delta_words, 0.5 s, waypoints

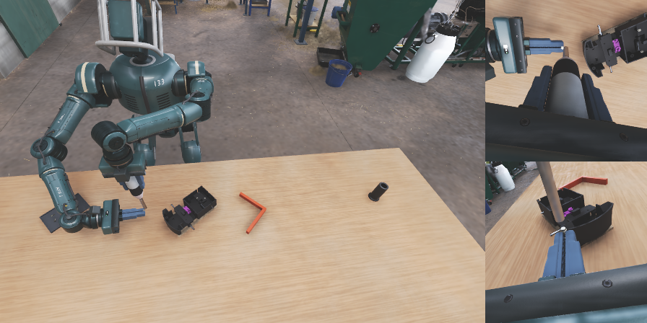R -319 777 409, 93 21 30, 31 0 -95, 2. L -302 616 418, 0 100 0, 99 0 14, 37. Base. Camera 863, 5 75 65, 100 -6 0

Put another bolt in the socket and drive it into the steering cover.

R up 1 away 1 close 1 L left 7 down 9 near 4 ccw 4 close 37
